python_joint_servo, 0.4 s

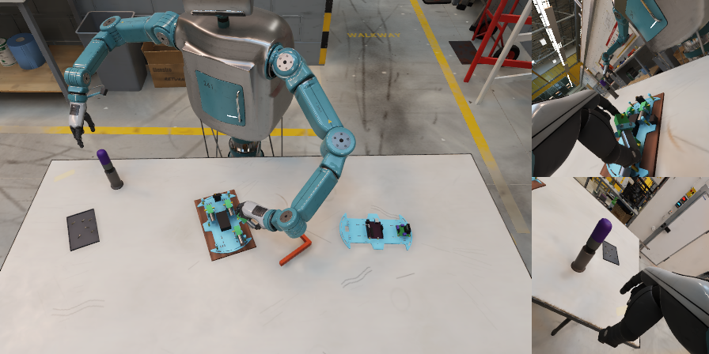R joints -7 74 5 110 72 -49 0, 446 -424 128, 1 0 -100, 95 31 1, 50, tips 15 3 124, 15 91 125, 6 43 74. L joints 53 57 -59 71 133 -77 -99, 450 292 89, -4 -39 -92, 2 92 -39, 44, tips 15 -6 124, 15 -86 126, 7 -45 63. Torso joints 294. Base. Camera 1025 694 1148, -55 -32 -77, -49 87 -1
right.servo_j([-0.120, 1.299, 0.091, 1.927, 1.260, -0.847, -0.001])
right.gripper.move(0.050)
right.move_thumb(0.015, 0.003, 0.124)
right.move_index(0.015, 0.091, 0.125)
right.move_middle(0.006, 0.043, 0.074)
left.servo_j([0.918, 0.995, -1.032, 1.233, 2.323, -1.340, -1.723])
left.gripper.move(0.044)
left.move_thumb(0.015, -0.006, 0.124)
left.move_index(0.015, -0.086, 0.126)
left.move_middle(0.007, -0.045, 0.063)
torso.move(0.294)
base.move(0.000, 0.000, 0.000)

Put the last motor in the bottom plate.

right.move_thumb(0.015, 0.002, 0.124)
left.servo_j([0.928, 0.919, -0.987, 1.204, 2.246, -1.328, -1.964])
left.gripper.move(0.029)
left.move_thumb(0.016, -0.022, 0.124)
left.move_index(0.016, -0.070, 0.125)
left.move_middle(0.007, -0.044, 0.063)
